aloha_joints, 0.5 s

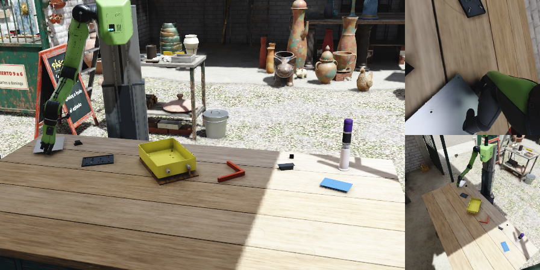R joints 13 17 61 -60 -21, 454 -380 773, -37 -44 -82, 89 10 -45, 22, tips 17 21 106, 16 74 108, 6 43 74, -10 40 66. Torso joints 849. Base. Camera 2491 175 1590, -92 11 -37, 13 99 -3
[0.234, 0.299, 1.063, -1.050, -0.361, 0.23, 0.017, 0.021, 0.106, 0.016, 0.074, 0.108, 0.006, 0.043, 0.074, -0.010, 0.040, 0.066, 0.849, 0.000, 0.000, 0.000]

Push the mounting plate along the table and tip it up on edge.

[0.368, 0.290, 0.894, -1.195, -0.457, 0.22, 0.016, 0.022, 0.107, 0.017, 0.070, 0.107, 0.006, 0.043, 0.074, -0.010, 0.040, 0.066, 0.849, 0.000, 0.000, 0.000]
